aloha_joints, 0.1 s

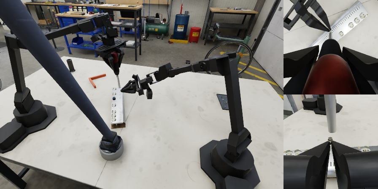R joints 50 28 96 84 56 64, 268 42 123, -37 85 -38, 92 40 -1, 2. L joints 63 17 60 1 99 130, 262 67 264, 3 -7 -100, -92 39 -5, 34. Camera -310 -211 571, 77 20 -60, 26 -97 1
[1.103, 0.294, 1.043, 0.009, 1.732, 2.273, 0.52, 0.875, 0.484, 1.673, 1.469, 0.984, 1.120, 0.03]

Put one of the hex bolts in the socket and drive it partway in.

[1.103, 0.294, 1.037, 0.009, 1.736, 2.272, 0.37, 0.875, 0.484, 1.666, 1.464, 0.984, 1.136, 0.00]
